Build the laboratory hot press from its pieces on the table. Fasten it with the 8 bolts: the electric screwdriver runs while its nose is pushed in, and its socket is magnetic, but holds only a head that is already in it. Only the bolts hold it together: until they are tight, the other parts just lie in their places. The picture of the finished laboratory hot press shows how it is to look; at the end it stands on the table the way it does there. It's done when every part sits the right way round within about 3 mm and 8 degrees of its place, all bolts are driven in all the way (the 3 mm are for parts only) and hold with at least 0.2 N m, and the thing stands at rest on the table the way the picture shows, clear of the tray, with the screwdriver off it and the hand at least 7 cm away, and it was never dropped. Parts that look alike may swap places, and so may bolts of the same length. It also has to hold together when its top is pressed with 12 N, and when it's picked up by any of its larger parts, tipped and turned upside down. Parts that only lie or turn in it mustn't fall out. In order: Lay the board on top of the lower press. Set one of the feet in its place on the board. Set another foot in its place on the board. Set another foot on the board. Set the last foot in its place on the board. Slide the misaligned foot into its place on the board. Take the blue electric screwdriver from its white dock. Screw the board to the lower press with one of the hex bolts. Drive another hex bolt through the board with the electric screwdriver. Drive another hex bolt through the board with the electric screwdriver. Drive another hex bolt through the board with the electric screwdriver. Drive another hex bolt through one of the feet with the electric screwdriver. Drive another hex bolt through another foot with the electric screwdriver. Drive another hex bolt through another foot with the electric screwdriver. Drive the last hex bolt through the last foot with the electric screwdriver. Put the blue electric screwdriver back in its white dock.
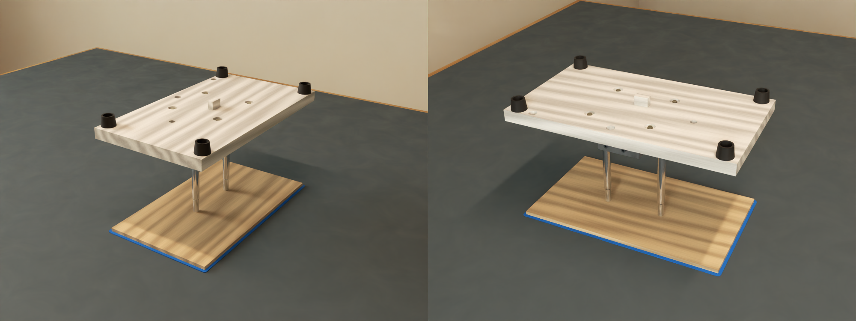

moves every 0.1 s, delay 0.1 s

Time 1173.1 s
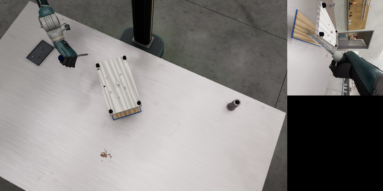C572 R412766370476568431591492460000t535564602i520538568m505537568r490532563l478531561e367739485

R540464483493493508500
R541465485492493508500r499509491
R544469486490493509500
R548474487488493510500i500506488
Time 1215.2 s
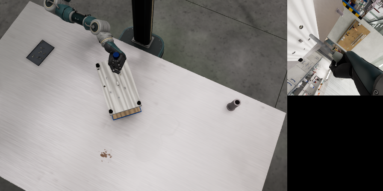C572 R468748357482509402598513483000t535564602i520537568m506537568r491533563l478531560e391757456

hold
Rl499511488
Rm500506489r498509491
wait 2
R500499500
R495496497502502500500i501507490
R488493493503504501500r499509491
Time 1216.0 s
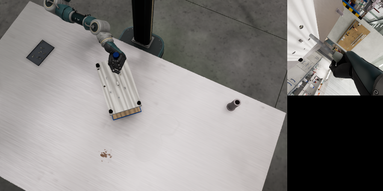C572 R467747356481510402598513482000t535564602i520537568m505537568r490532563l478531561e390756456

R480490488505507501500
R473489484506509501500
R464492482508512501500
R456497482509514501500
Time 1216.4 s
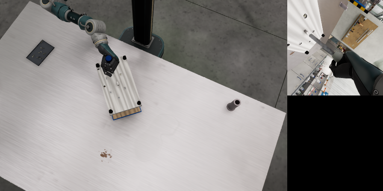C572 R455744350469517407594516471000t535564602i520537568m505537568r490532563l478531561e388749453

R451502483510515501500r500509491
R450506484510515500500
R451510487510515500500
R452514490509515500500
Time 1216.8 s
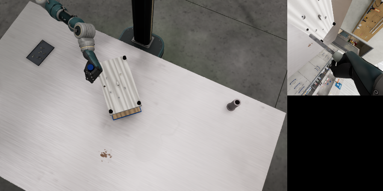C572 R433747344450529419586522454000t535564602i520537568m505537568r491533563l478531561e385744454

R453517494509515500500e495495504
R454521498509514500500
R455523500509514500500l500511487
R455525502509515500500r499509491
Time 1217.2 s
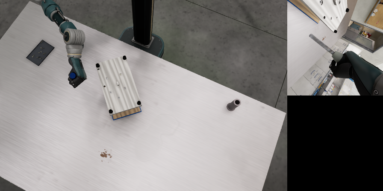C572 R412756343434538435575528441000t535564602i520537568m505537568r491533563l478531561e383743456

R455525503508515500500
R454525506508515499500
R453523509508515499500
R452521511508515499500
